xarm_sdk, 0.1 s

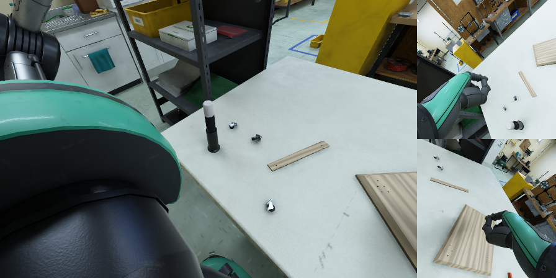R 500 -204 217, 0 2 -100, 75 66 1, 0, tips 32 78 94, 28 106 124, 5 41 64, -10 38 58, -22 37 55. L 397 353 449, 4 -1 -100, -99 13 -4, 0, tips 32 -78 94, 29 -106 124, 5 -40 64, -10 -37 59, -22 -37 54. Base. Head 50 42. Camera 113 63 520, 38 57 -73, 76 -64 -11
right.set_servo_cartesian([500.4, -204.1, 217.3, 179.3, -0.5, 131.4])
right.set_gripper_position(0)
right.move_thumb(32.5, 77.6, 94.1)
right.move_index(28.0, 106.1, 124.1)
right.move_middle(5.2, 40.7, 64.1)
right.move_ring(-9.6, 38.0, 58.3)
right.move_little(-22.2, 37.1, 55.1)
left.set_servo_cartesian([397.3, 353.0, 448.5, -177.9, -0.3, -97.3])
left.set_gripper_position(0)
left.move_thumb(32.4, -78.1, 94.5)
left.move_index(28.6, -106.0, 124.1)
left.move_middle(5.2, -40.5, 64.4)
left.move_ring(-10.2, -37.2, 58.7)
left.move_little(-21.8, -37.5, 54.4)
base.move(0.0, 0.0, 0.0)
head.move(50.0, 42.0)

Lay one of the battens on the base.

right.set_servo_cartesian([516.0, -169.8, 195.1, 178.3, -0.7, 129.7])
right.move_thumb(32.5, 77.5, 94.1)
right.move_index(28.9, 110.2, 121.7)
right.move_middle(5.0, 39.8, 64.9)
right.move_ring(-9.6, 38.0, 58.2)
right.move_little(-22.0, 37.1, 55.0)
left.set_servo_cartesian([396.8, 344.2, 419.7, -176.2, -0.8, -101.8])
left.move_thumb(32.3, -78.2, 94.4)
left.move_index(28.4, -109.8, 121.2)
left.move_middle(5.2, -40.5, 64.3)
left.move_ring(-10.3, -37.3, 58.6)
left.move_little(-22.1, -37.4, 55.1)
base.move(0.0, 0.1, 0.0)
head.move(50.0, 42.1)
